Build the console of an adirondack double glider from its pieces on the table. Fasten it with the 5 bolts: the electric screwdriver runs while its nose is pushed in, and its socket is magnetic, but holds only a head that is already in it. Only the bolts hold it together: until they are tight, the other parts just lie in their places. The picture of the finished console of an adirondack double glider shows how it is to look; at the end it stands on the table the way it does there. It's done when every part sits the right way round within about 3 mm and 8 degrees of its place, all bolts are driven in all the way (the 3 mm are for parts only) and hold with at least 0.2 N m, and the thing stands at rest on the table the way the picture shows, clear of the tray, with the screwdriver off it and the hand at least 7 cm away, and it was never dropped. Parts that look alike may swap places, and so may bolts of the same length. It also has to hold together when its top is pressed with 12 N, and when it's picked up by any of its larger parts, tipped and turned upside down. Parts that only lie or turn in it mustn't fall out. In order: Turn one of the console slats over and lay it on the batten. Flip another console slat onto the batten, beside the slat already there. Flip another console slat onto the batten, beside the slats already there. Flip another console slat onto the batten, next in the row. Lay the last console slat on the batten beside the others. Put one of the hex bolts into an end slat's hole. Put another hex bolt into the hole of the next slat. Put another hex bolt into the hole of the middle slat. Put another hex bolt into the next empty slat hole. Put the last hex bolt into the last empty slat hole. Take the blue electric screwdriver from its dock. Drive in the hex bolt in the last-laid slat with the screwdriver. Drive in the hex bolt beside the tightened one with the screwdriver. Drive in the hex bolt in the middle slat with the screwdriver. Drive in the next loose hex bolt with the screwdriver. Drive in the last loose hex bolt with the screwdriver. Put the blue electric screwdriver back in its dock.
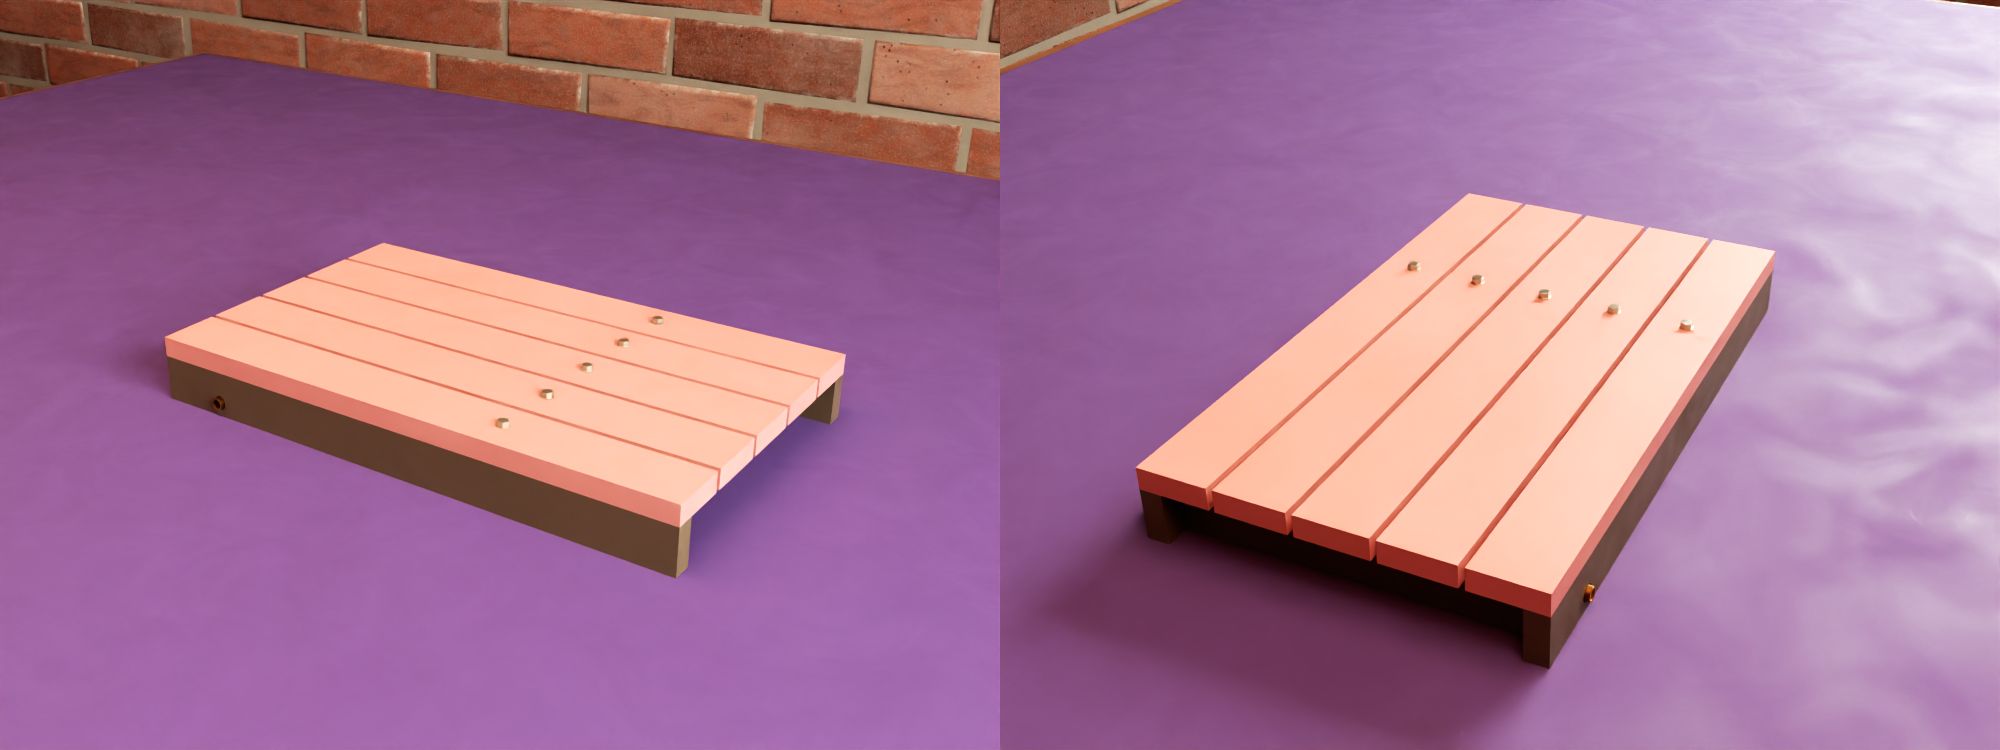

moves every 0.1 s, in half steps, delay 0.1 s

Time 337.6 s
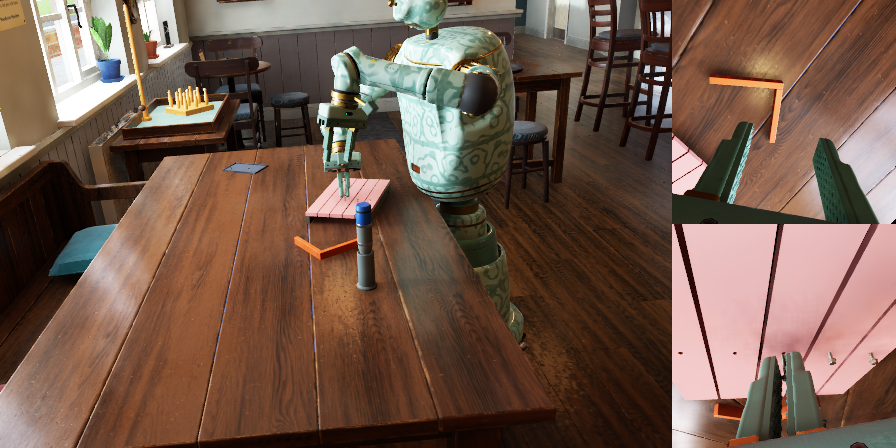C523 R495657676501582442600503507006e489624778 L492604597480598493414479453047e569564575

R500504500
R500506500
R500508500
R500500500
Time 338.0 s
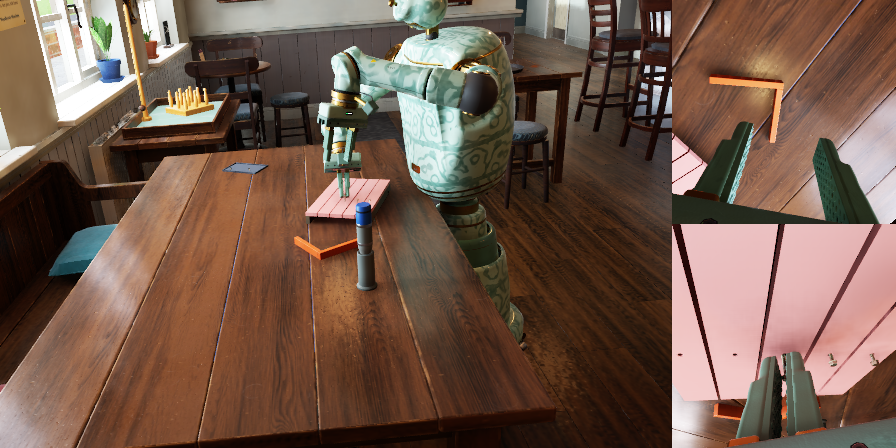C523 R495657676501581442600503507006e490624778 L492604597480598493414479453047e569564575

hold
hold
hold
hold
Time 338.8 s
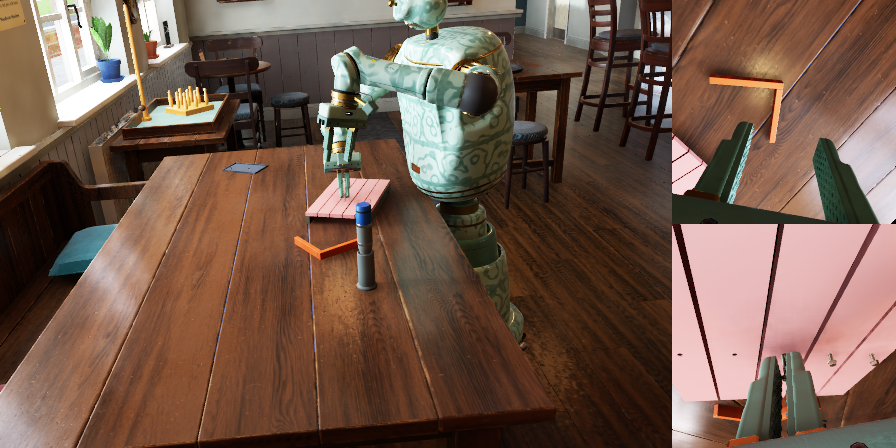C523 R495657676501582442600503507006e489624778 L492604597480598493414479453047e569564575

hold
hold
R502500501
hold
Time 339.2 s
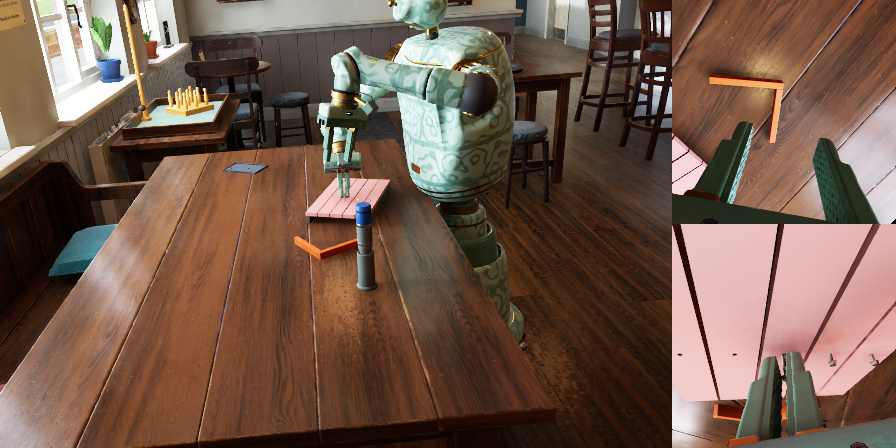C523 R495657676501582442600503507006e489624778 L492604597480598493414479453047e569564575

R502502501
R502504501
R502506501
R500508500
R500500500500500500500
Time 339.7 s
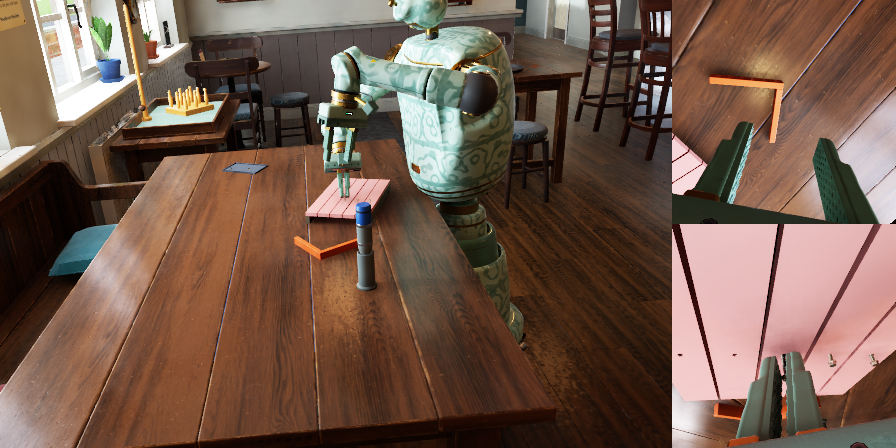C523 R495657676501581442600503507006e490625779 L492604597480598493414479453047e569564575

hold
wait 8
R502500501
hold
hold
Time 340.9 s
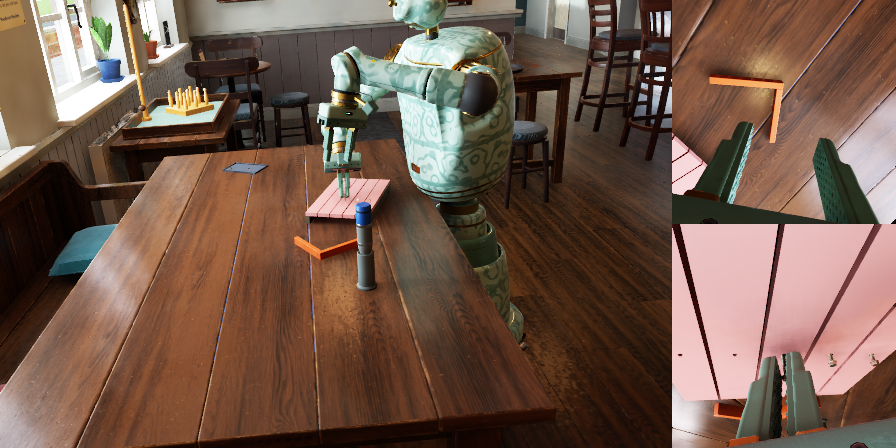C523 R495657676501581442600503507006e490625779 L492604597480598493414479453047e569564575

R502502501503500500500
R502504501
R502506501
R500506500
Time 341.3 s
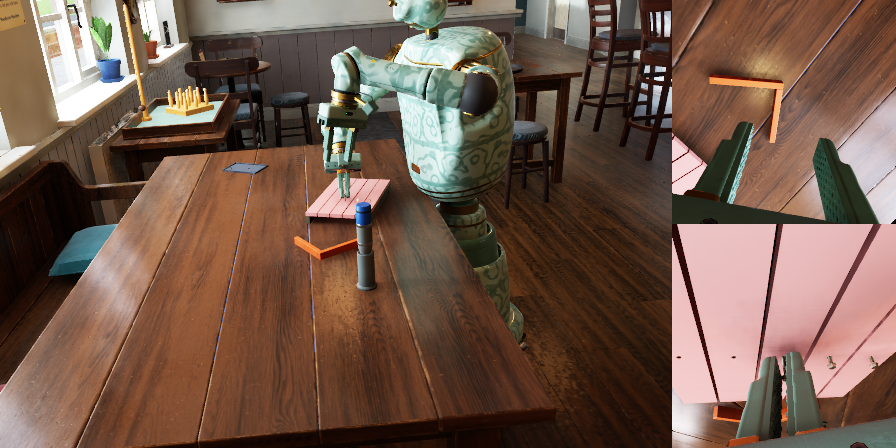C523 R495658676501582443600503507006e490624778 L492604597480598493414479453047e569564575

hold
hold
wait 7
R500500500500500500514
R500500500500500500510
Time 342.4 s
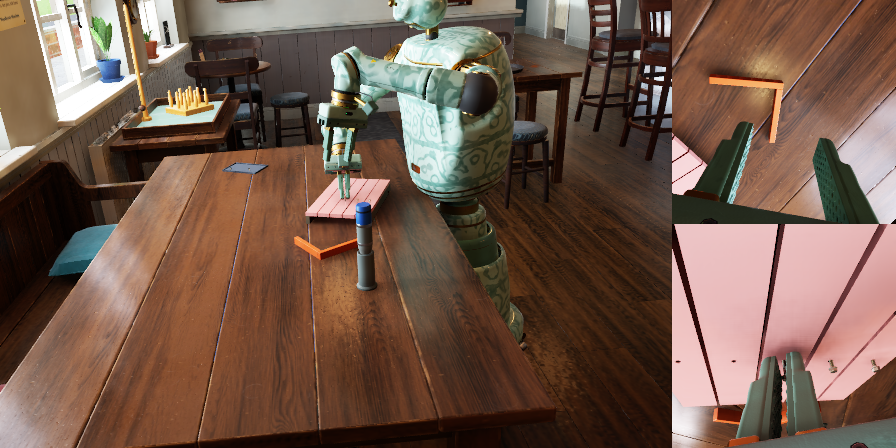C523 R495658676501582443600503507006e490625778 L492604597480598493414479453047e569564575

hold
R502498501
hold
hold
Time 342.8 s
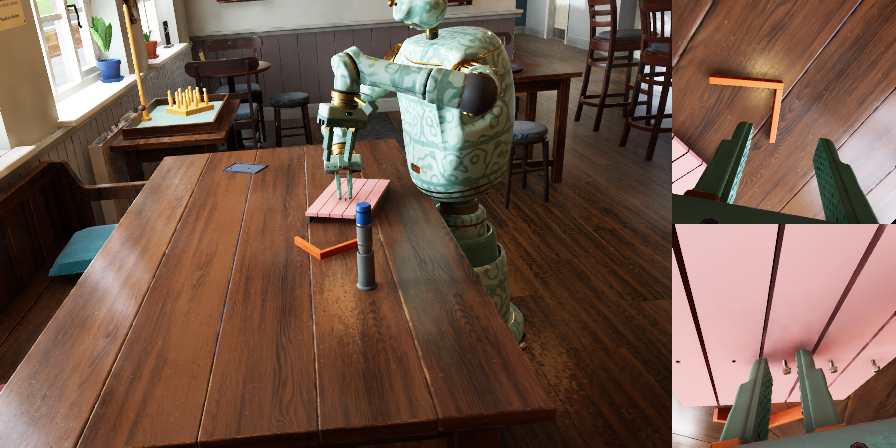C523 R495658676501582443600503507017e490625778 L492604597480598493414479453047e569564575

hold
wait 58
R500482503
R500462507498502499504
R486454522499514492500
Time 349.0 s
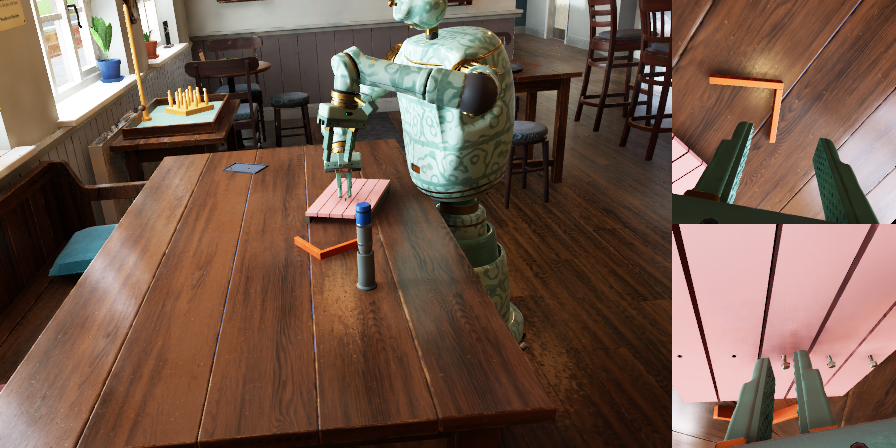C523 R495656676501582443600503507018e489624778 L492604597480598493414479453047e569564575

R471462538499526482500
R460478550499538472500
R452494557498546466500
R450502560499550464500
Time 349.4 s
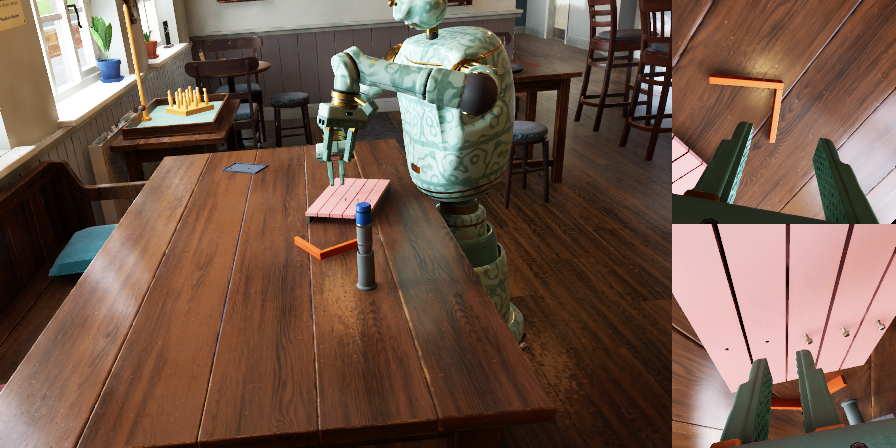C523 R489650685501581442598488485020e488619786 L492604597480598493414479453047e569564575

R449502561498550463505
R448502559497548465500
R448502559498548463500
R450502560498548463500
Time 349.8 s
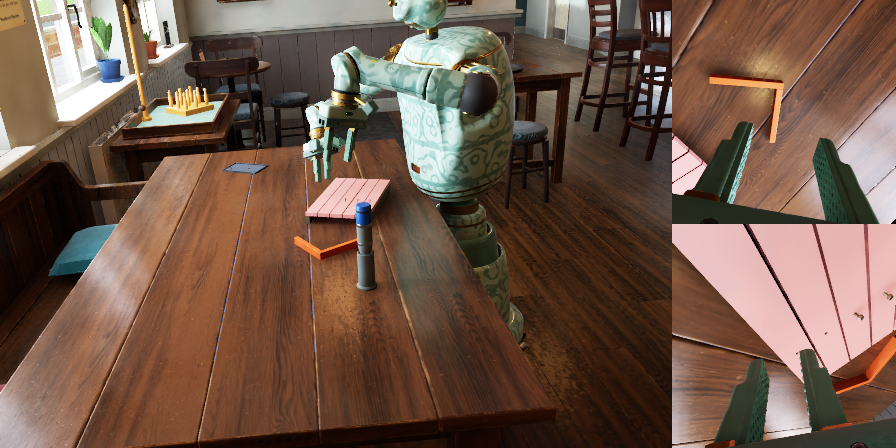C523 R478650697501580440580463452025e491616799 L492604597480598493414479453047e569564575

R447502560499550464500
R450502560499548464500
R450502560498548463505
R448504559498548463500
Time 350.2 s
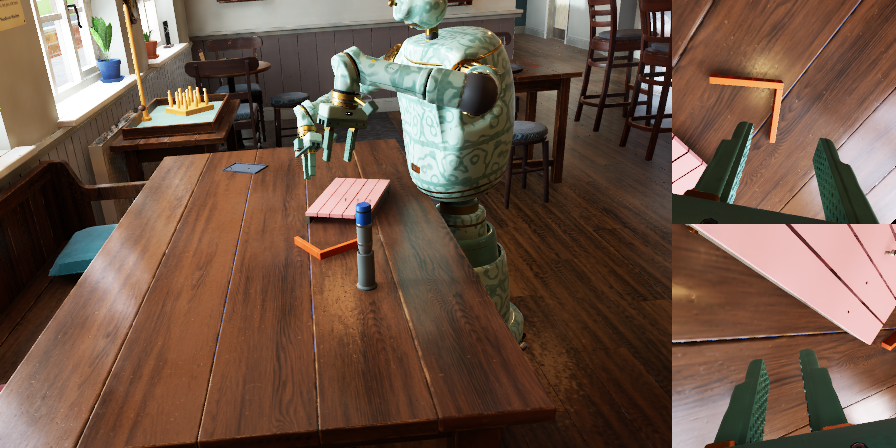C523 R467651710501579439545445430025e494611809 L492604597480598493414479453047e569564575

R447504560498548463500
R449502561496548462500
R449502561498548463500
R450502560499546462500
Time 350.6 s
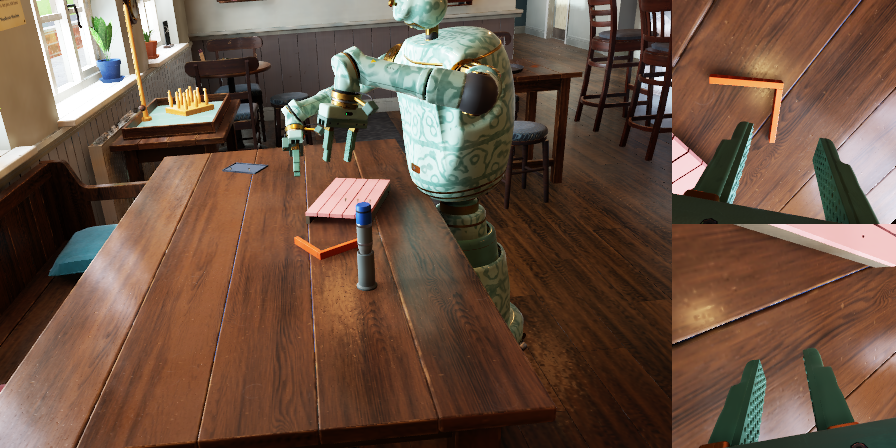C523 R456651723500577437501437423030e497606815 L492604597480598493414479453047e569564575

R450502560497546460505
R450502560497548460500
R450502560498548463500
R450502560498546463500
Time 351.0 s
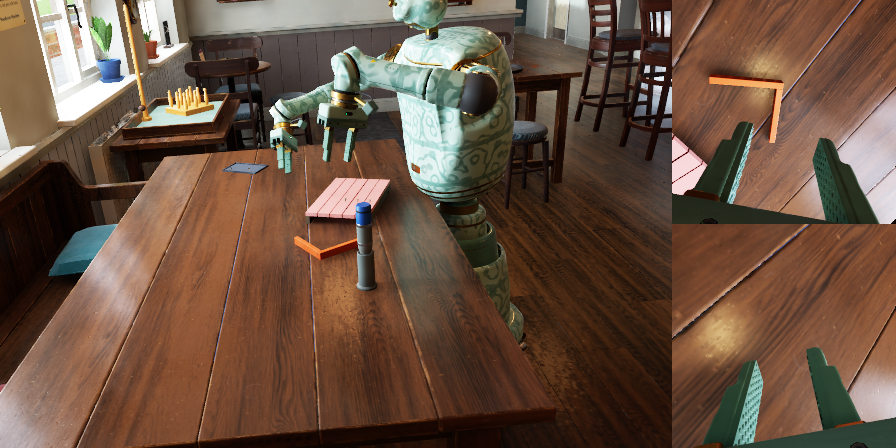C523 R445652735501576435457442431035e498602818 L492604597480598493414479453047e569564575

R450502560497546460500
R449502561497546460500
R449504561497546460503
R448504559497546460500
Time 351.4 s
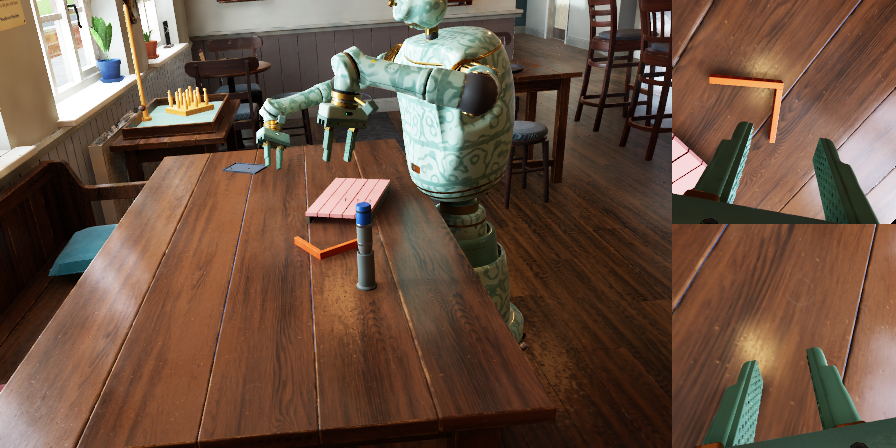C523 R434652748500575434422458453036e497600818 L492604597480598493414479453047e569564575

R448504559499546462496
R447502560499546462500
R449500557497544460500
R457500547498538466500
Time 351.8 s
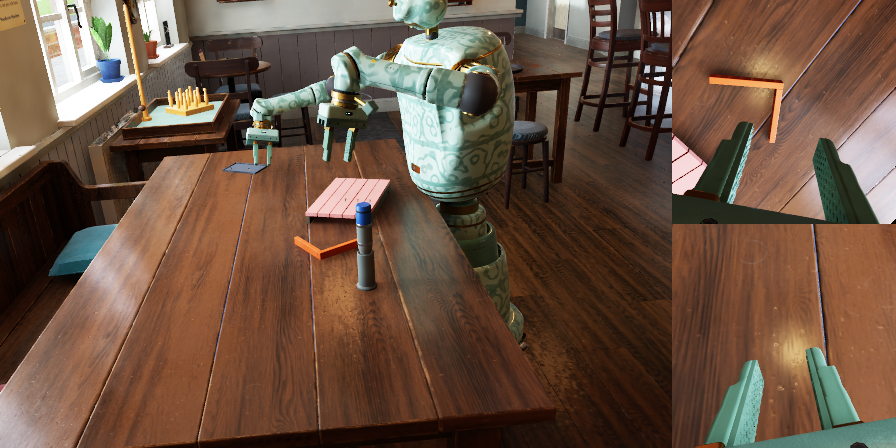C523 R423653761499574432403484483034e493600814 L492604597480598493414479453047e569564575

R467500537499530474500
R480500523501518486500
R493500510
hold
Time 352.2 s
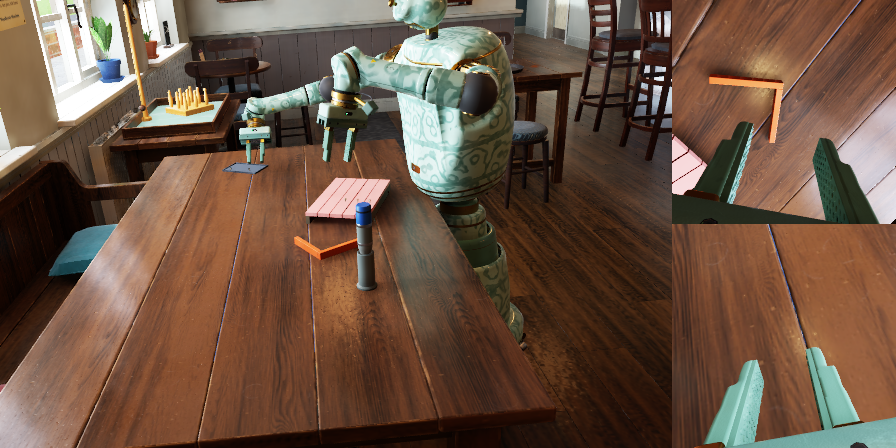C523 R416653767499573432400501502034e488599808 L492604597480598493414479453047e569564575

R500500500500500500500
hold
hold
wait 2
B499498501
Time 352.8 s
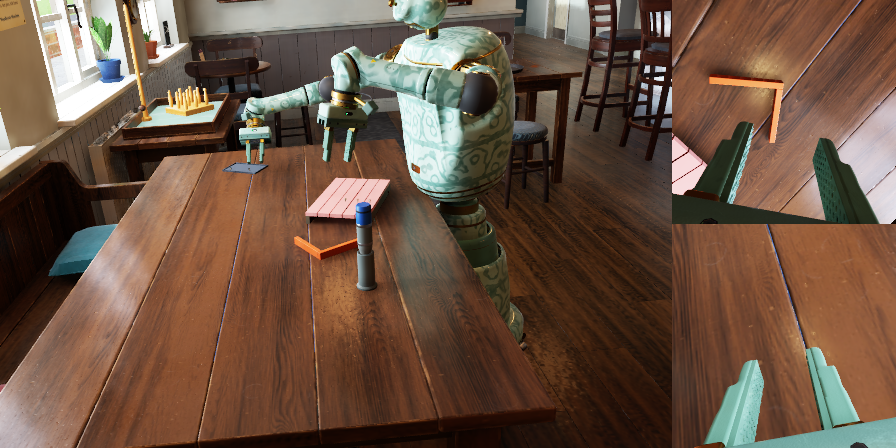C523 R416653767499573432400501502034e488599808 L492604597480598493414479453047e569564575

B497492504
B494485508
B491478512
B489471515
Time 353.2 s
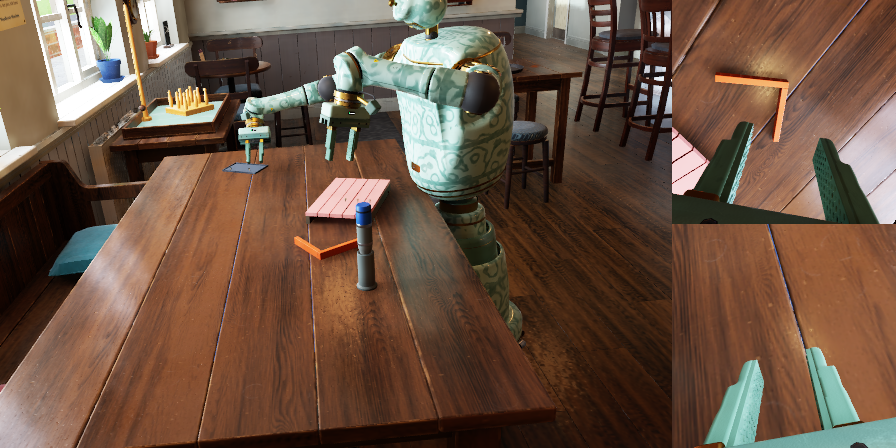C523 R415653770501573432400501500034e486599812 L495604601480598493415479451047e573564581

B487465519
B485460522
B483456524
B481453525
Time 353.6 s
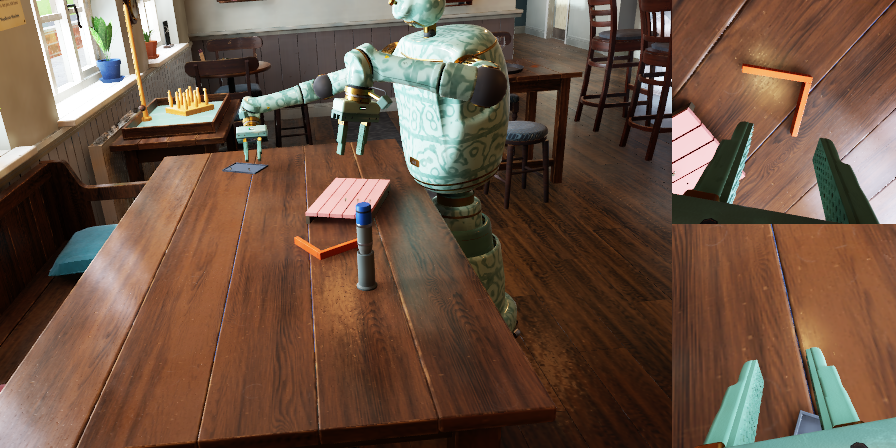C523 R413653775504573432400501494034e482599820 L502604612480598492418479447047e579564592

B481451526
B481450527
B481450527
B481451526
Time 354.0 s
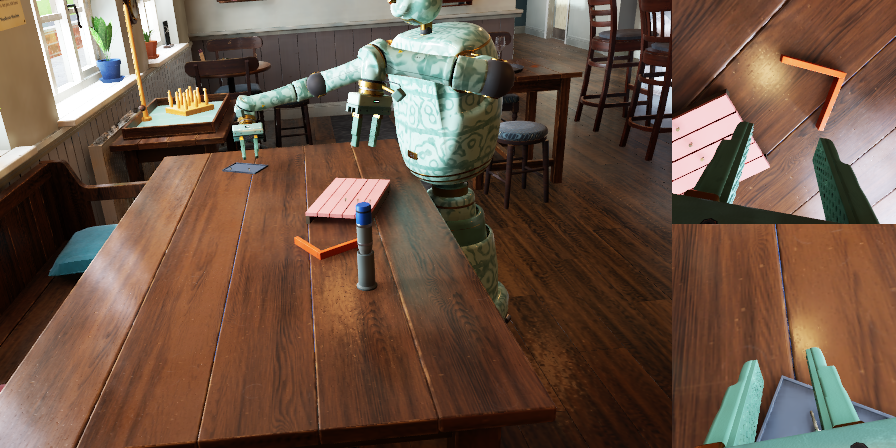C523 R410653784509573432401501487034e475599833 L511604627481598490422479440047e589564614

B482453525
B483457523
B485462520
B487467517
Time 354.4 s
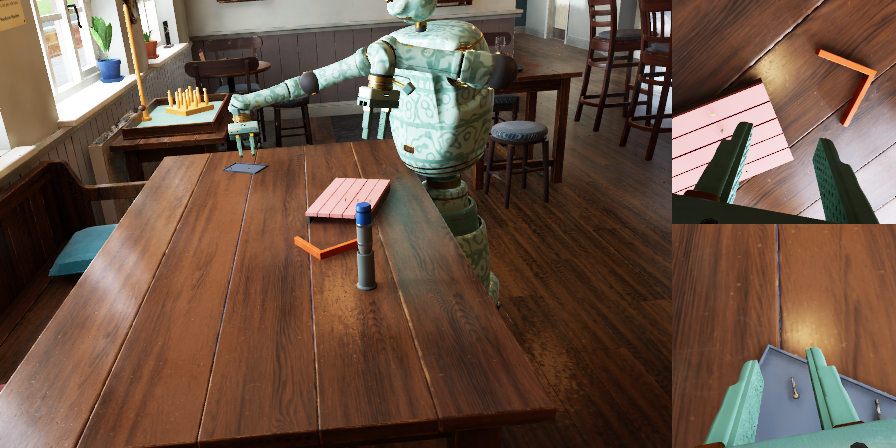C523 R406653792514573433402501480034e467599845 L517604643482598489427479435047e597564635

B490473514
B493480511
B495488507
B497495503
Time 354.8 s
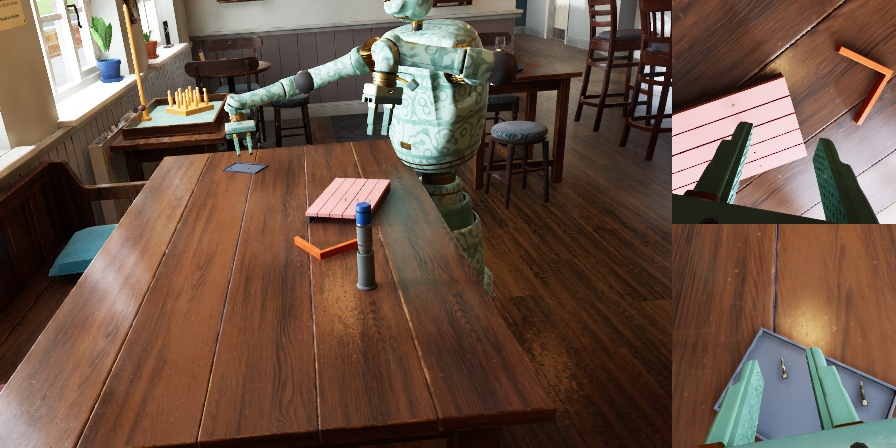C523 R403653796517573434403501476034e462599853 L521604651482598488429479432047e601564648

hold
hold
hold
hold
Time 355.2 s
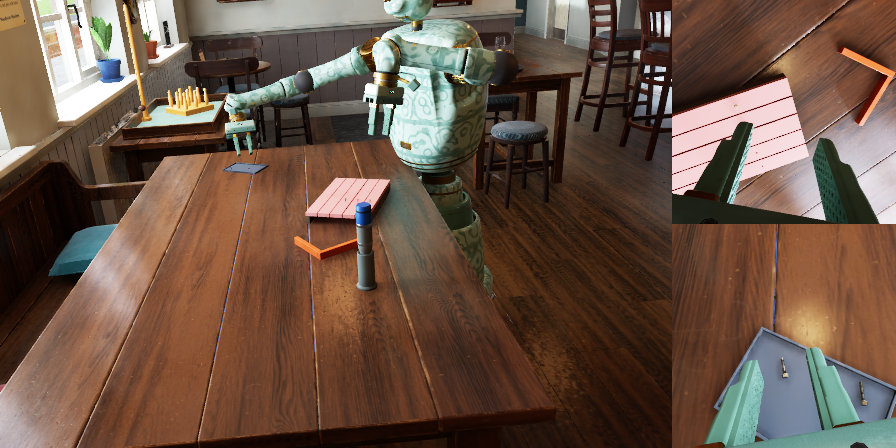C523 R403653796517573434403501476034e462599853 L521604652482598488430479432047e601564650

R502498501
hold
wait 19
R502500501500500500494
R504514498
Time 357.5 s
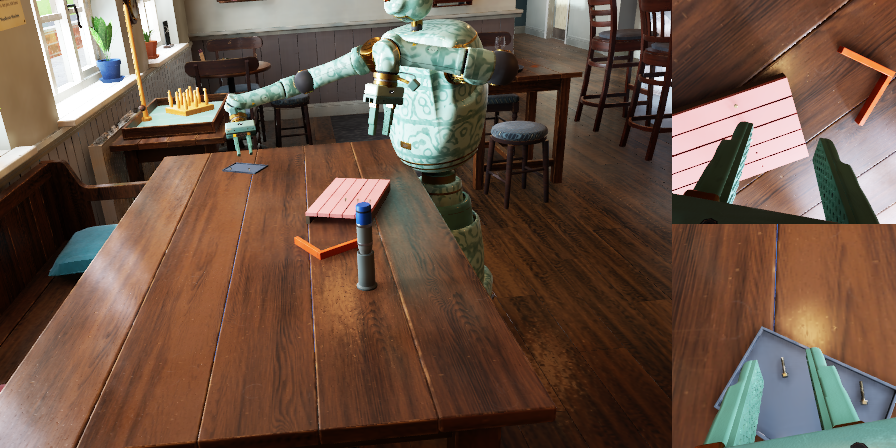C523 R403653796517573434403501476034e462599854 L521604652482598488430479432047e601564650

R506530495500500500492
R509540492502500501500
R510542490
R510536493
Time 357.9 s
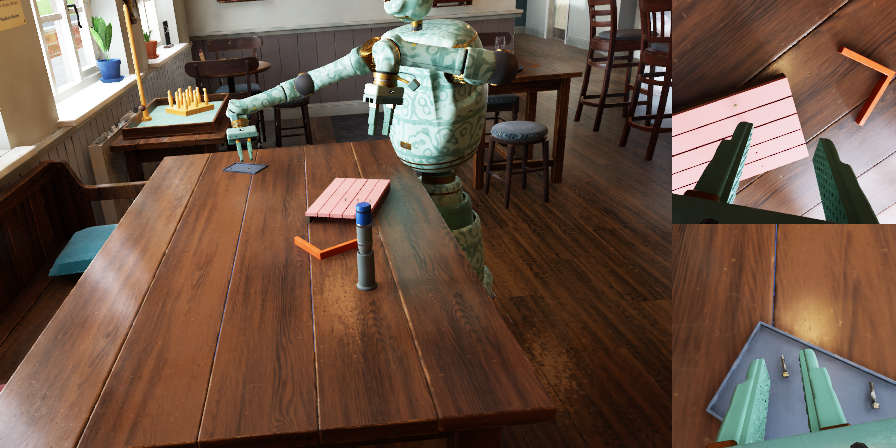C523 R405660795517573434403500476024e462602852 L521604652482598488430479432047e601564650

R506526495
R505514496
hold
hold
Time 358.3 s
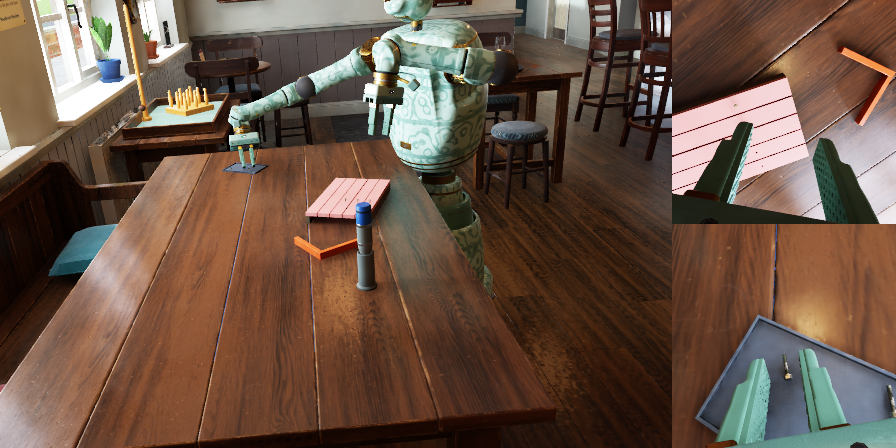C523 R406665793517574434403500476024e463604851 L521604652482598488430479432047e601564650

hold
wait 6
R500500500500500500491
R500500500499498502500
R500502500499494502500
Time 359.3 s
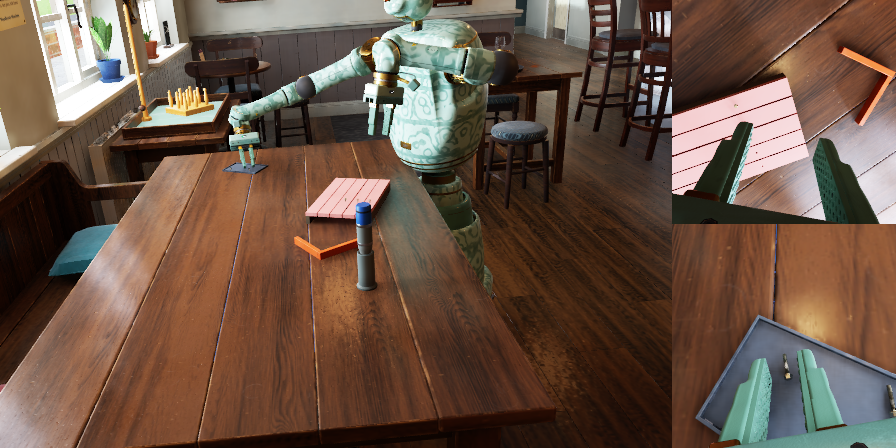C523 R406665794517574434403500476015e463604851 L521604652482598488430479432047e601564650

R500504500500494500500
R500504500500496500500
R501504498
R502504501500500500503
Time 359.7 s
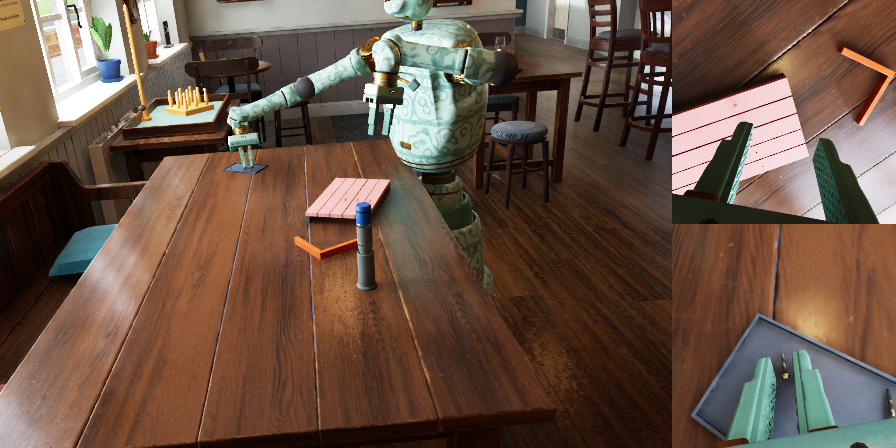C523 R406666793519573435404500472015e462605848 L521604652482598488430479432047e601564650

hold
R500504500500500500496
R500504500
R500498500
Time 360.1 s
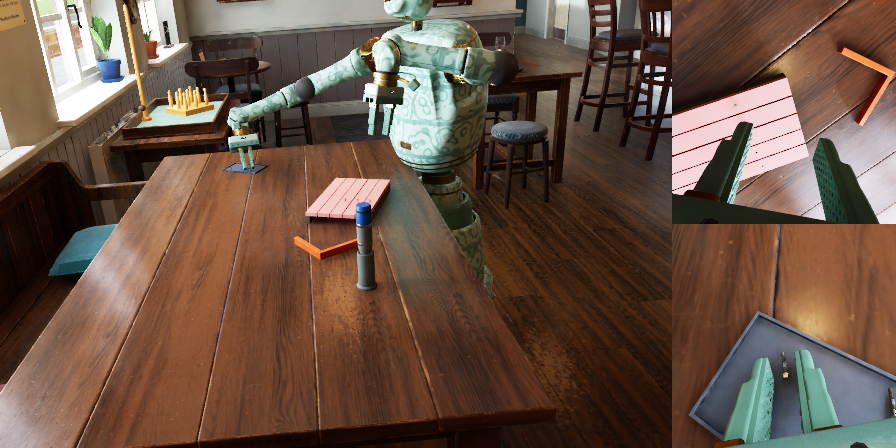C523 R406666793519573435404500472014e462605847 L521604652482598488430479432047e601564650

hold
hold
hold
hold
hold
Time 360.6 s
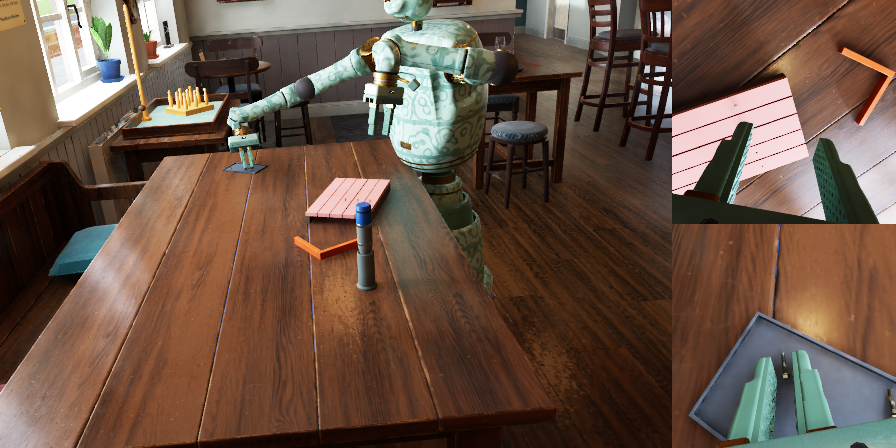C523 R406666793519573435404500472014e462605848 L521604652482598488430479432047e601564650

hold
R500500500500500500486
hold
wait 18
R502486501
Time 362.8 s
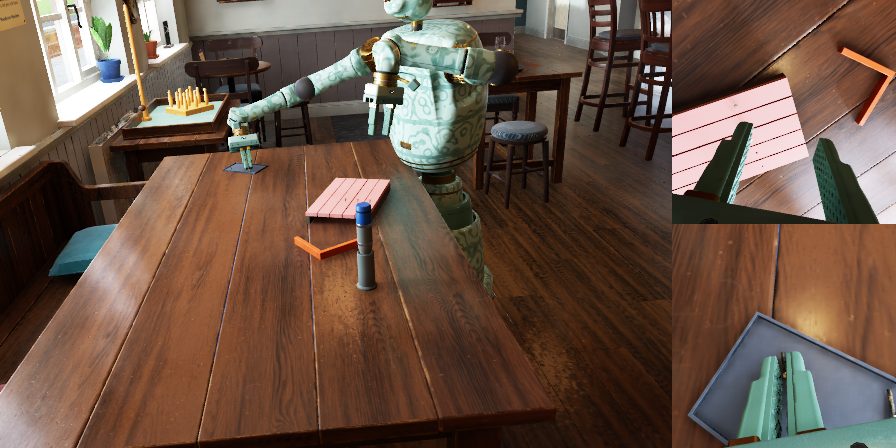C523 R406666793519573435404500472006e462605847 L521604652482598488430479432047e601564650

R501464498
R499448484502498511500
R499444459501496528500
R499448434502494544500
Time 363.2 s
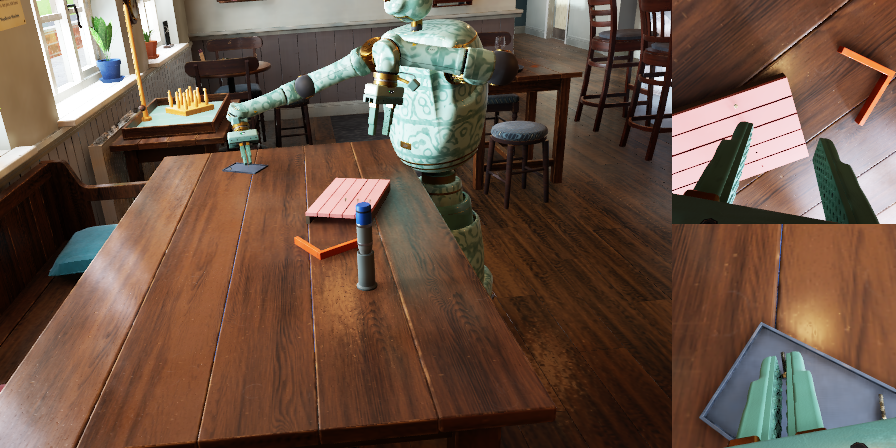C523 R406660792517574435404497472006e462603852 L521604652482598488430479432047e601564650

R500454420503492555500
R500460414505492559500
R502462411509494562500
R507464408513496560500
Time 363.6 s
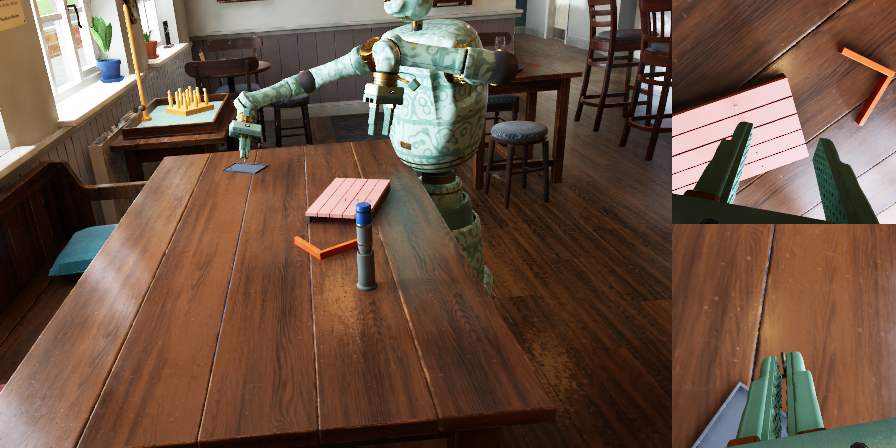C523 R405651777492578438413464466006e464600858 L521604652482598488430479432047e601564650

R513466407517496558500
R521472406523496555500
R527476408530498553500
R536484412538500546500
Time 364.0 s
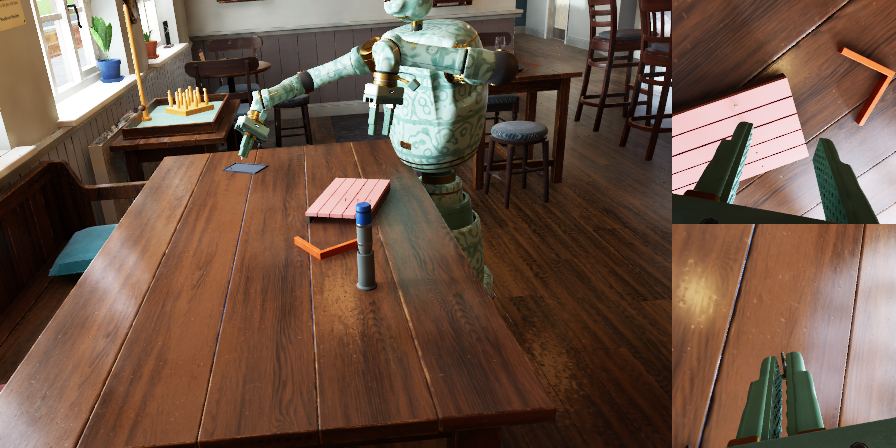C523 R408644757462576447436437457006e461600851 L521604652482598488430479432047e601564650

R546492417545500539500
R558502423553500530500
R566510432557500521500e503502360
R573518440560498513500
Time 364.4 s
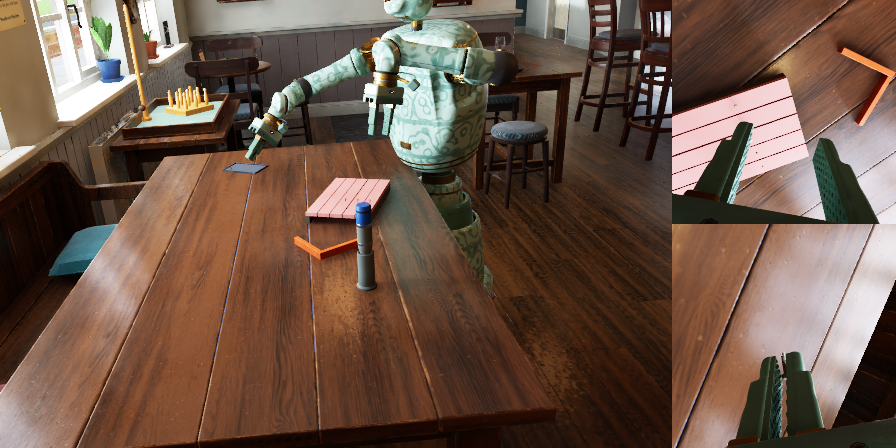C523 R417643739441574469455438436006e459603828 L521604652482598488430479432047e601564650

R577522448564496505500
R581526453563494500500
R583526457562494494500
R575522467556494492500
